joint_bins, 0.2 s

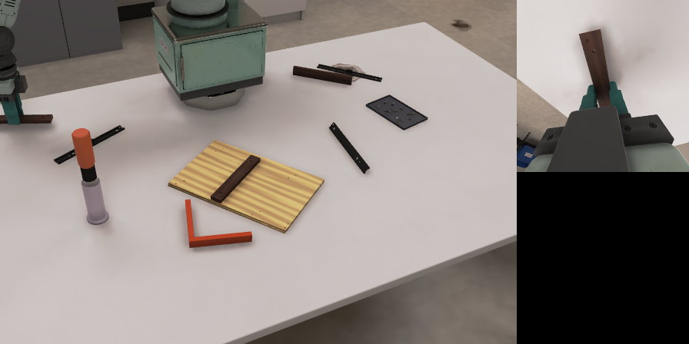R joints 108 62 20 96 -38 29 -133, -34 -535 33, 0 -1 -100, 93 -36 0, 26. Camera 1382 -508 884, -70 34 -63, 42 91 2

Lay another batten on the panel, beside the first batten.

120 115 123 145 135 122 150 1
